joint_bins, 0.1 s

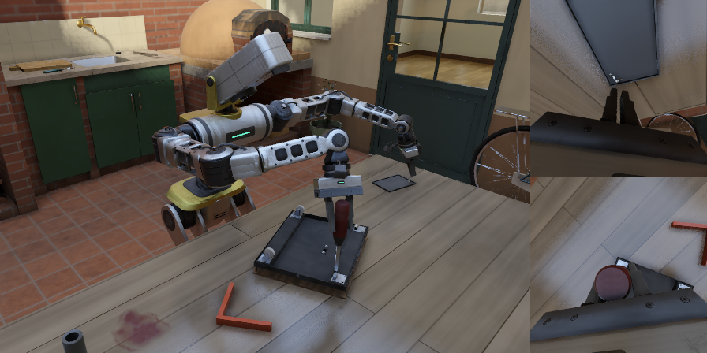R joints 98 11 -84 72 -111 100 -90, 572 -67 195, 37 -23 -90, -54 -84 -1, 35. L joints 55 91 -65 74 -96 65 -149, 377 667 46, 22 21 -95, -71 70 -1, 7. Torso joints 301. Base. Camera 1088 -810 748, -66 62 -43, 68 73 1

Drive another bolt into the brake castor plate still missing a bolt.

128 128 128 129 128 128 129 58 128 128 128 128 128 128 128 20 128 128 128 128
